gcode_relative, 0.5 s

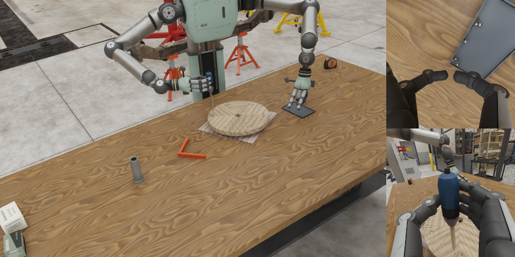R 481 -154 995, 25 97 1, 97 -25 1, 25, tips 0 -23 145, 23 20 147, 0 19 146, -23 19 146. L 626 270 827, 17 -18 -97, -62 74 -25, 7, tips 0 13 128, 23 -103 129, 0 -12 130, -23 -102 129. Base. Camera 2112 -591 1801, -83 17 -53, 27 96 -11

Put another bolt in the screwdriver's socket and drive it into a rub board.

T1 G91 G1 X-0.9 Y-0.6 Z-17.7 A0.0 B0.0 C0.0 S10.1
T2 G91 G1 X2.7 Y5.9 Z-38.7 A1.0 B1.1 C4.9 S7.0
T2 M100 (index) 0.0 1.4 1.4
